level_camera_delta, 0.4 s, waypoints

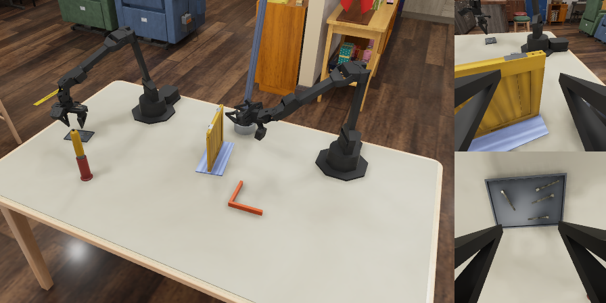R -674 1012 1473, 0 100 0, 98 1 -21, 61. L 24 880 1388, -80 28 53, 57 6 82, 64. Camera 1843, 0 62 79, 100 0 0

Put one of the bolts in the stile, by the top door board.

R499504500500500500499 L500499500500500500499
